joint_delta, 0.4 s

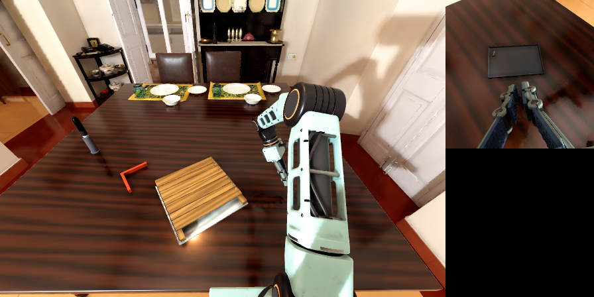R joints 11 52 12 82 -36 79 -49, 489 -151 80, -43 -42 -80, -85 48 21, 10. Torso joints 303. Base. Camera 5 135 688, 75 -1 -66, -1 -100 0

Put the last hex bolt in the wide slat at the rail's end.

R440642397370405592614501 T502 B500500500
